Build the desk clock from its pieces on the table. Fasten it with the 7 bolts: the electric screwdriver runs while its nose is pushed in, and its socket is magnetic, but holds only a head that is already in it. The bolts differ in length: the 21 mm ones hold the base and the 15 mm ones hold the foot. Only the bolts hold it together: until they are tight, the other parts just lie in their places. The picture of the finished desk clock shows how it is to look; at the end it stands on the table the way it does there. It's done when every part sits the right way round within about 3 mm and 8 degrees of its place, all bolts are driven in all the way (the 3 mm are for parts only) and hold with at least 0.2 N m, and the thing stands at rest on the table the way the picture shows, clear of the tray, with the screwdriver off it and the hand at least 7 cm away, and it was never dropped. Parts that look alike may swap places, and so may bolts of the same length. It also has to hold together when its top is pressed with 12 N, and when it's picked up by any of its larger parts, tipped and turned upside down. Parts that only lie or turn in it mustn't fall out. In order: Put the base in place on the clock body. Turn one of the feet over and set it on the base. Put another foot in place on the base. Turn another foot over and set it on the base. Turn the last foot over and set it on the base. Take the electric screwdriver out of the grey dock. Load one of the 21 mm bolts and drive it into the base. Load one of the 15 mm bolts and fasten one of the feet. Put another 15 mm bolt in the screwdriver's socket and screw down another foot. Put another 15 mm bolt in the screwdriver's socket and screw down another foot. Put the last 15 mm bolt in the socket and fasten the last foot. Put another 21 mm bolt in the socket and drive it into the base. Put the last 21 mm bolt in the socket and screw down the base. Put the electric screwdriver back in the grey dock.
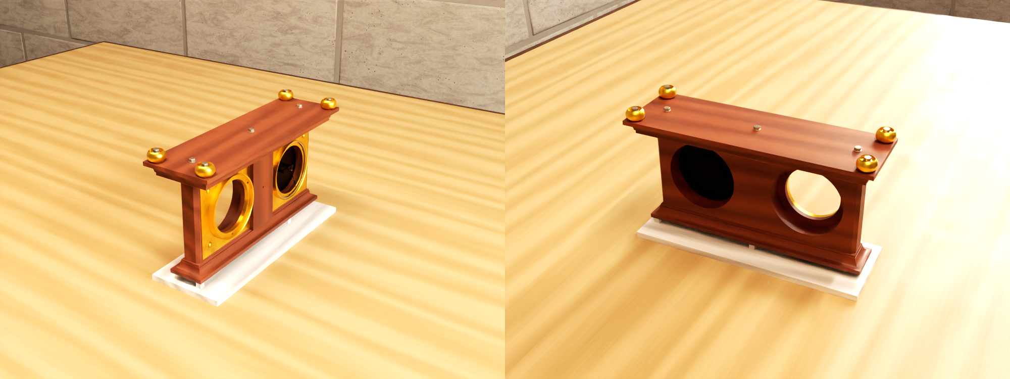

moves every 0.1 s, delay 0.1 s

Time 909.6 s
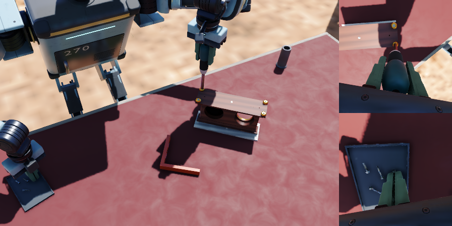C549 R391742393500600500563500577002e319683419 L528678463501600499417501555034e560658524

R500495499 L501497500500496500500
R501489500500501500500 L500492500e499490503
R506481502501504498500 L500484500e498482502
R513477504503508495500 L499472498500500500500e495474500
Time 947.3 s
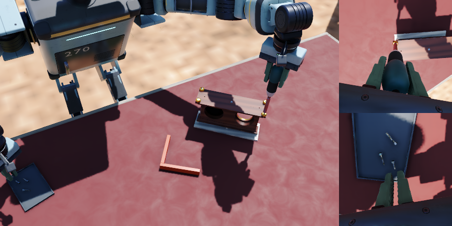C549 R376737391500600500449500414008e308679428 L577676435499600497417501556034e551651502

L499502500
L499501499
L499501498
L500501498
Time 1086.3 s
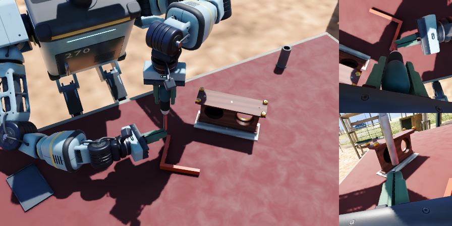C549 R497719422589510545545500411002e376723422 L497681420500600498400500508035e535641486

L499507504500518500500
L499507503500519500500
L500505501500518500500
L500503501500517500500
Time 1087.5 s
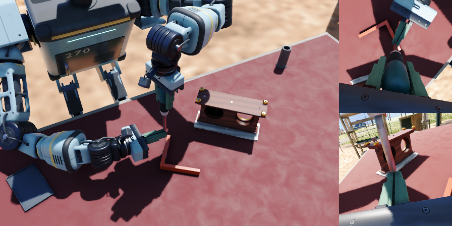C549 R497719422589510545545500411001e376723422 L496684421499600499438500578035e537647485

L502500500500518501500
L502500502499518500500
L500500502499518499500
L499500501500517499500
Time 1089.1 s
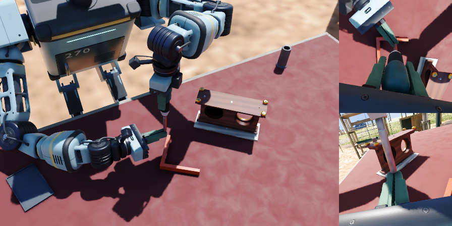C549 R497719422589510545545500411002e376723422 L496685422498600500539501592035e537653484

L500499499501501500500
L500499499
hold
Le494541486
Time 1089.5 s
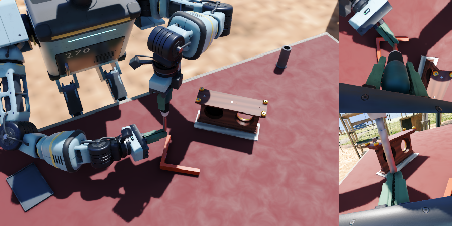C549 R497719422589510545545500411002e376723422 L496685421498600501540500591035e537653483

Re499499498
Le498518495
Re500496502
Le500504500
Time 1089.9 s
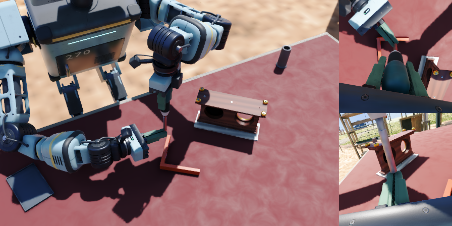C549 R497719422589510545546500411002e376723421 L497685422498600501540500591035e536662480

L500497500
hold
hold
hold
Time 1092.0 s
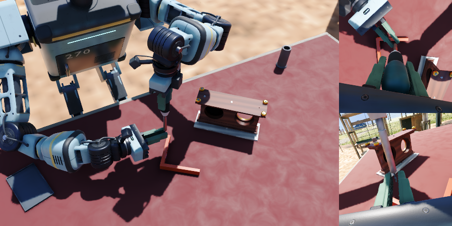C549 R497719422589510545545500411013e376723421 L497685422498600501540500592035e535663480

R498500499 L500496500
R493499497 L500491500
R486498493500501501500 L505484501e502485504
R478497490499501503500 L513478504e506478510
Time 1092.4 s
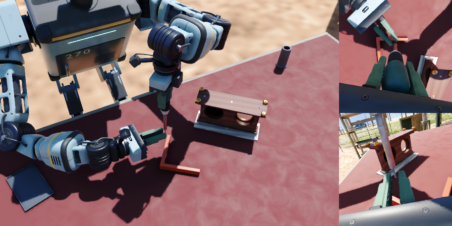C549 R495718421589510545545500411013e374723421 L497683422498600501540500591035e535662479

R471495489498502508500 L526475507e512474517
R466494489497504514500e464472481 L538476510e517470526
R462495489496505519500 L546481513500499500500e519471532
R460494490495507522500 L550483514500496500500e517474533
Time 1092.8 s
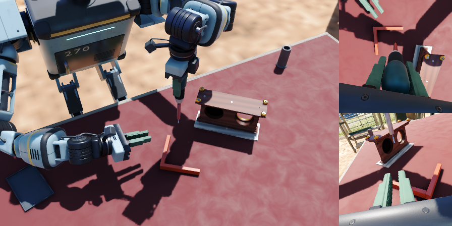C549 R482717416588525540541504409013e362714417 L510673425498600501540500592035e540651487

R460486489493508522500 L551482514499494500500e513473532
R460489491493509521500 L552488513500491500500e511481528
R459490492494509520500 L549491513500488499500
R458487491494509519500 L548491511500486499500
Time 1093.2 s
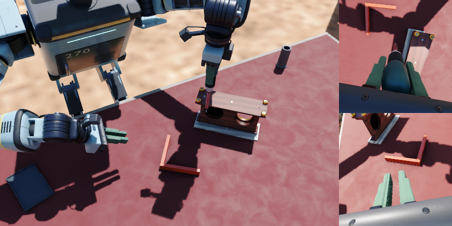C549 R464712411579556525527505404013e347697409 L532667431498600501530500595035e546641500

R456488492494509517500 L549494512500484500500
R456484492495508514500 L548494511500483500500e505498512
R458483493496505510500 L546495511500482499500
R461483494498502506500 L545497511500481499500
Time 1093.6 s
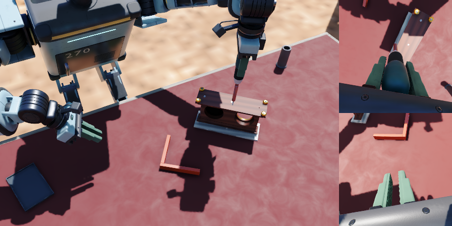C549 R445706407566574509513501401013e335683410 L554665436498600500505500600035e550641506

R466485495 L543502511500481500500
R473488496 L539506510500482500500
R480492498500500500500 L527511507500486499500
R487495499 L515517503500491499500
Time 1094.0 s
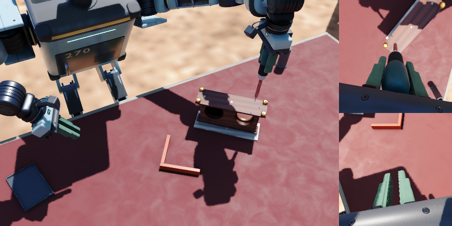C549 R431700405564577508512500401013e324678415 L571666441498600499478500598035e551642509

R493497499 L508517501500495500500e504506505
Re498496501 L503513500
L501507500
hold
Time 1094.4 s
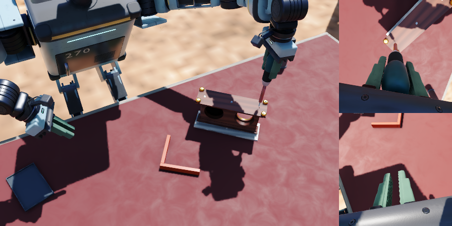C549 R428699405564577508512500401013e320677417 L575673442498600499472500596035e553645511

L499500501
hold
hold
hold
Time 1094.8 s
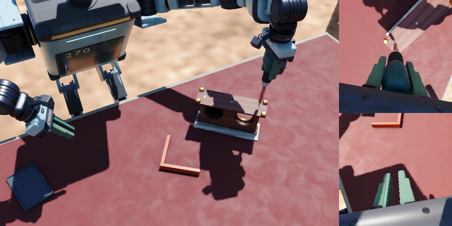C549 R428699405564577508512500401013e320677417 L575673442498600499472500596035e553645511

hold
hold
L500499500
hold
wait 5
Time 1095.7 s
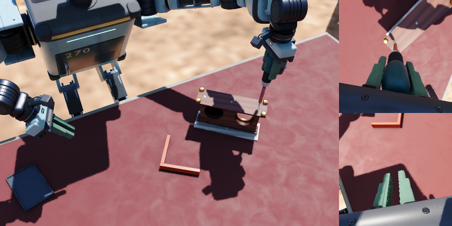C549 R428699405564577508512500401013e320677417 L575673442498600499472500596035e553645511

hold
hold
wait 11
L501500500
L502502501
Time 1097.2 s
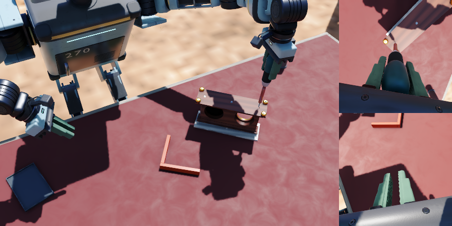C549 R428699405564577508512500401013e320677417 L575673442498600499472500596035e553645511

L502503501
L501503501
L501503501
hold
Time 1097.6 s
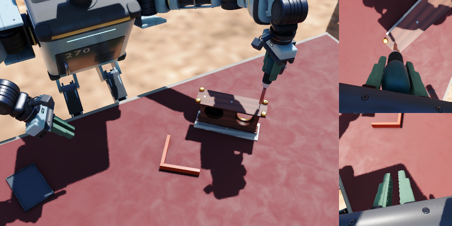C549 R428699405564577508512500401013e320677417 L575675442498600499472500596035e554646512

L501500501
L499500501
L498501501
L498500500
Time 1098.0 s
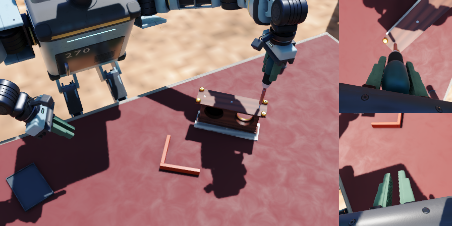C549 R428699405564577508512500401013e320677417 L575676443498600499472500596035e554646512

L499500499
L499500498
L500501498
L501500499
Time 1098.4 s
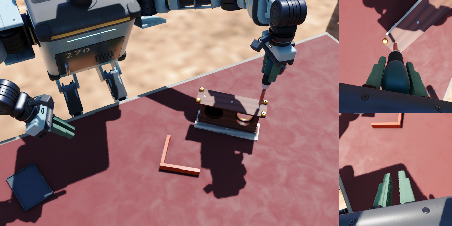C549 R428699405564577508512500401013e320677417 L575676442498600499472500596035e554646512

L502500501
L501500502
L500500502
L499500502
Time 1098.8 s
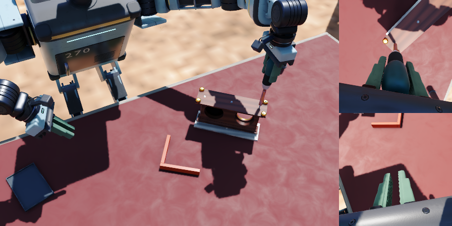C549 R428699405564577508512500401013e320677417 L576677442498600499472500596035e554647512

L498501501
L498501500
L499500499
L499500498
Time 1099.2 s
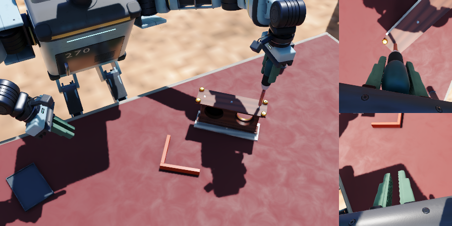C549 R428699405564577508512500401013e320677417 L575677443498600499471501596035e555647513

L500500499
L501500500
hold
hold
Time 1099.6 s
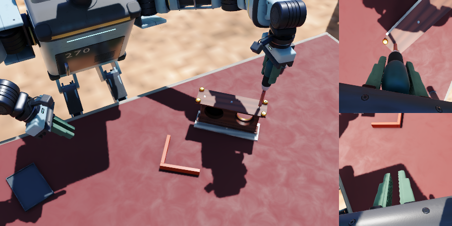C549 R428699405564577508512500401013e320677417 L575678442498600499472500596035e554647512

hold
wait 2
Le503531488
hold
hold
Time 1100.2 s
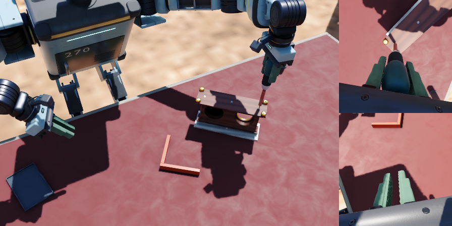C549 R428699405564577508512500401013e320676417 L575676442499600499472501596035e555649511

L501504501
hold
hold
hold
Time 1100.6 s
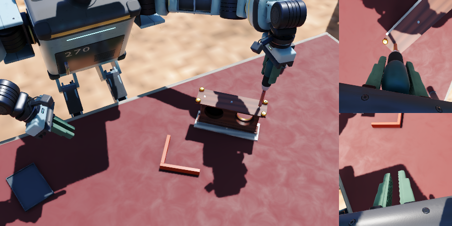C549 R428699405564577508512500401013e320676417 L575678442498600499471500596035e555655509

hold
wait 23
L500501500
L500504500
L499505500
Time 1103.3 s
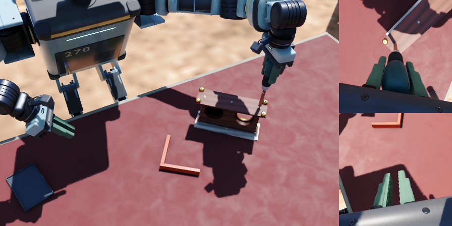C549 R428699405564577508512500401013e320676417 L575678442498600499472500596035e555655509

L499506500
hold
L500505500
L500505500
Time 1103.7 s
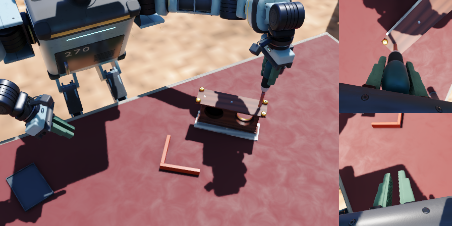C549 R428699405564577508512500401013e320676417 L575679442499600499471501596035e556656510

hold
L500505500
L500506500
hold
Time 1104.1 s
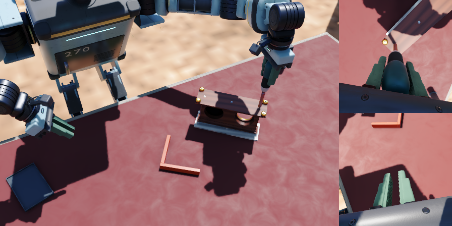C549 R428699405564577508512500401013e320676417 L575679442499600499472501596035e556656510

hold
hold
hold
Le500506498
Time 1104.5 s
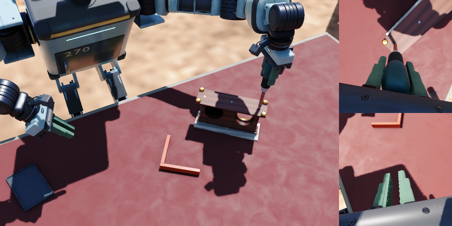C549 R428699405564577508512500401013e320676417 L575680442499600499472501596035e556656510

Re500500500 L500505500
L500505500e501504500
hold
L500508500
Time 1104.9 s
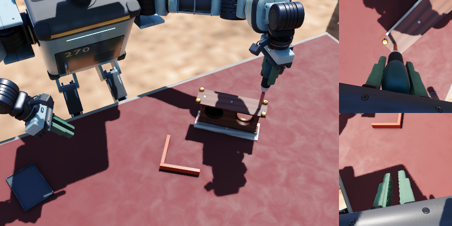C549 R428698405564576507512500401013e320676417 L575679442499600499472501596035e556657510

L500505500
hold
hold
L500506500
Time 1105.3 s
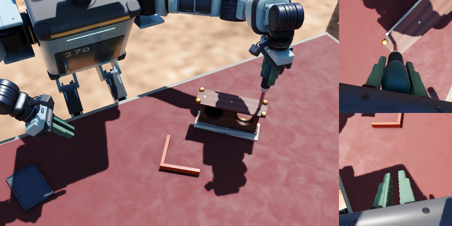C549 R428699405564577508512500401013e320676417 L575680442499600499472501596035e556658510

hold
hold
hold
L500506500
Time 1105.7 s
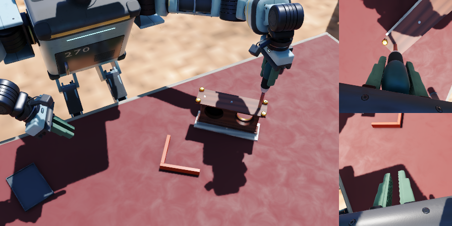C549 R428699405564577508512500401013e320676417 L575680442499600499472501596035e556658510

hold
hold
L501506500
hold
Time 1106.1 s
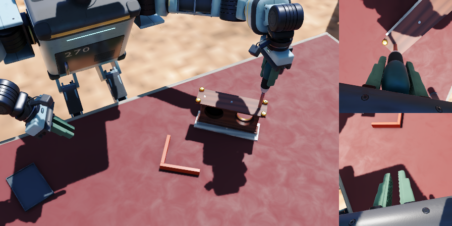C549 R428699405564577508512500401013e320676417 L575680442499600499472501596035e556658510

hold
L500506500
hold
hold
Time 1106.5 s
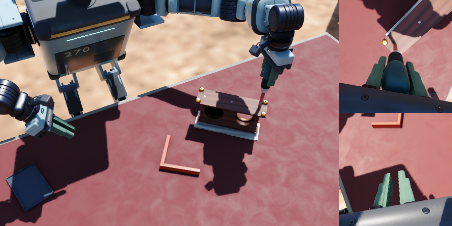C549 R428699405564577508512500401013e320676417 L575681442499600499472501596035e556658510

hold
L500506500
hold
hold
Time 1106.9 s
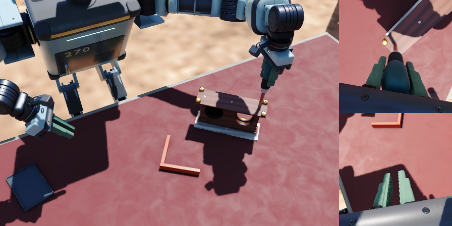C549 R428699405564577508512500401013e320676417 L575681442499600499472501596035e556658510

L500506500
hold
hold
L501506500
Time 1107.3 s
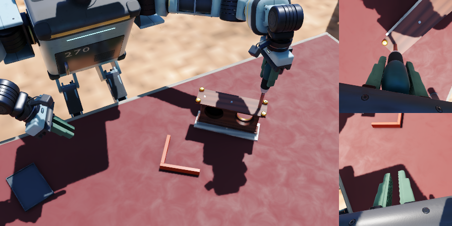C549 R428699405564577508512500401013e320676417 L575681442499600499472501596035e556658510

hold
L500506500
hold
hold
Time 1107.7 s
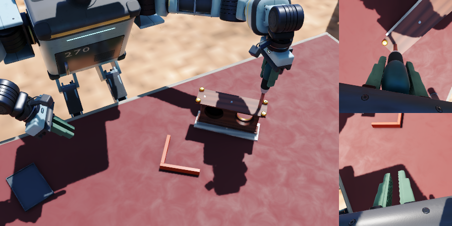C549 R428699405564577508512500401013e320676417 L575681442499600499472501596035e556658510

L500506500
hold
hold
L500506500
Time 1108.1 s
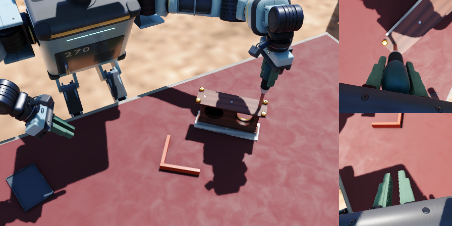C549 R428699405564577508512500401013e320676417 L575681442499600499472501596035e556658510

hold
hold
L500506500
hold
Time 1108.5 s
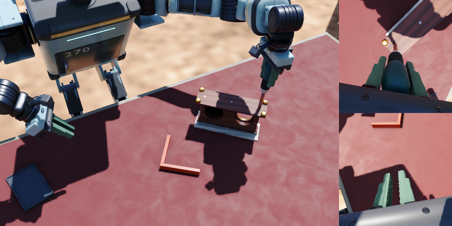C549 R428699405564577508512500401013e320676417 L575681442499600499471501596035e556658510

hold
hold
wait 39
L500505499501499501500
L501503499501496501500
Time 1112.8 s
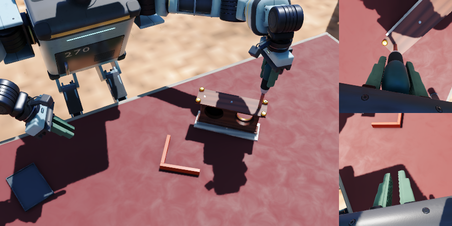C549 R428699405564577508512500401013e320676417 L575681442499600499472501596035e556658510

L501500499501495501500e500495501
Re500499500 L500496500
L499488501500499500500e498487501
L500475502500499500500e496477501
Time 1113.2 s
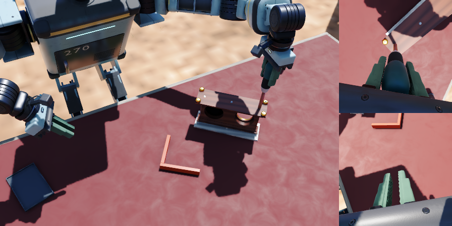C549 R428699405564576507512500401013e320675417 L575680442498600500467500594035e556657509

Re500498500 L503467509500493500500e497474505
L508476520500485500500e502481516
L515490531500479500500e507489528
L520497535500478500500e509494535
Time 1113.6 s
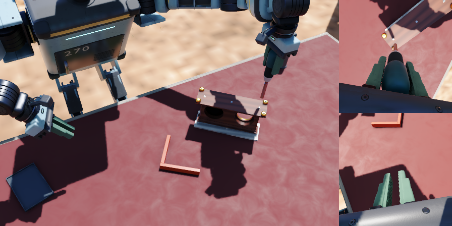C549 R428699405564577508512501401013e320676417 L577670446499600500456499590035e555648513

L523506538501479500500
L523508537500480500500
L525513538500480500500
L525510537500482500500
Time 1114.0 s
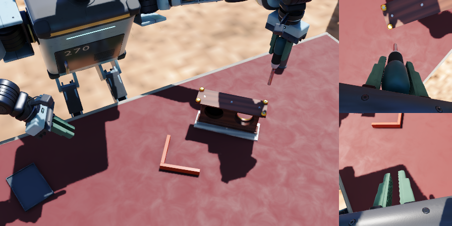C549 R428699405564577508512500401013e320675417 L586672463499600499429500571035e560649528

L524511538500482500500
L524512539500482500500
L525512538500483500500
L526512537501482500500
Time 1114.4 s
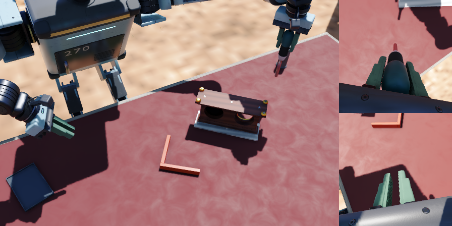C549 R428699405564577508512500401013e320676417 L597677479499600498413500549035e562654541

L524511537501482500500
L523510538500482500500
L522509539500482499500
L523508539500482499500
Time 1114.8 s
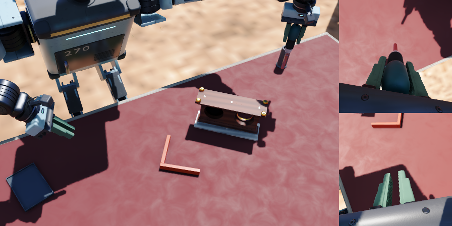C549 R428699405564577508512500401013e320675417 L608683496499600499403500523035e562658550

L523506540500482500500
L521504540500481500500
L520500541500480500500
L518496542500480500500
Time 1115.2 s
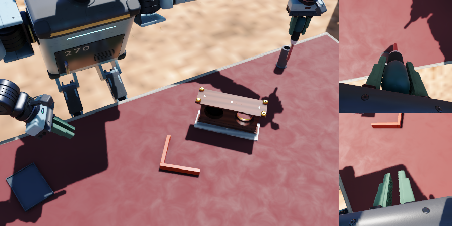C549 R428699405564577508512500401013e320675417 L618686514500600499400500495035e561660558

L513493539500480500500
L507491534500481499500
L501493526500485499500
L497500518500490500500
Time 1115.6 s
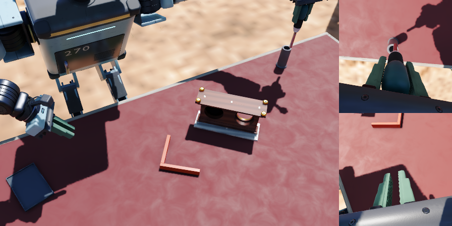C549 R428699405564577508512500401013e320675417 L624684531501600498406500465035e560660562

L496505510500494500500
L498507504
L499506500
hold
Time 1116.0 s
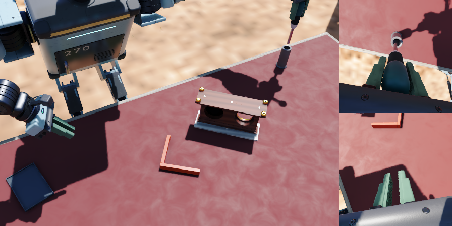C549 R428699405564577508512500401013e320676417 L623685536501600498411500455035e559662568

hold
hold
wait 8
L500500500
L500504499
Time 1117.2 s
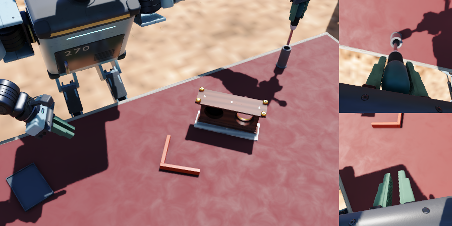C549 R428699405564577508512500401013e320675417 L622686536501600498411500455035e559662568

L499510498
L499518497
L500526498
L500530499
